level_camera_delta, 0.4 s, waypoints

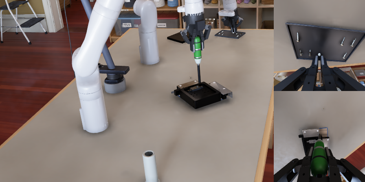R 177 636 1650, 2 100 0, 94 -2 33, 31. L 467 821 2341, 17 95 27, -85 0 53, 6. Camera 851, -5 44 90, 99 12 0

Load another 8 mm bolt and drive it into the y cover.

R497501499500500502470 L500500500500500500502
